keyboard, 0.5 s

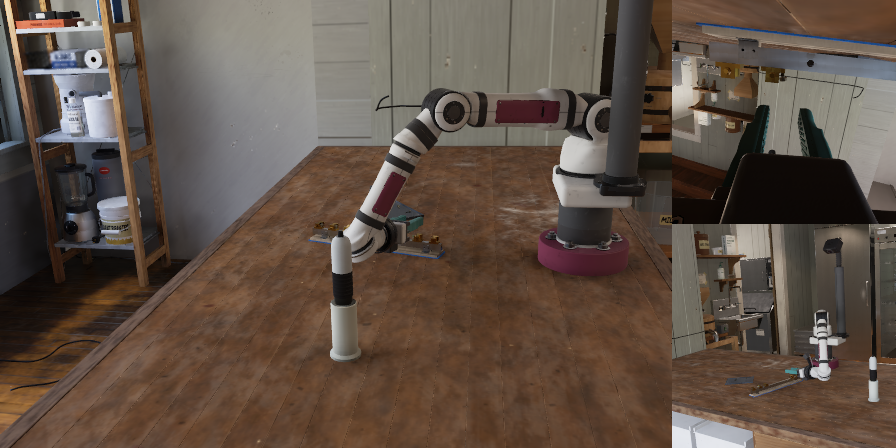R 138 445 1374, 48 13 87, -88 1 48, 27. Camera 516, -1 31 95, 100 4 0

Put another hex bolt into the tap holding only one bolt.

> a4 r11 w33 k12 e8 l1 x9
